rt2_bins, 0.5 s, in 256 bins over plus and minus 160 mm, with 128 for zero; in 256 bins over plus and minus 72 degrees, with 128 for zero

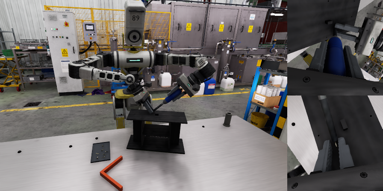R 453 31 205, 28 52 -81, 88 -47 0, 14. L 509 127 300, -33 -63 -70, -35 -61 71, 30. Base. Camera 1197 -186 570, -92 21 -34, 22 97 1

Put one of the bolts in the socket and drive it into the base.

0 128 128 128 128 128 128 223 133 137 139 128 128 128 255 128 128 128
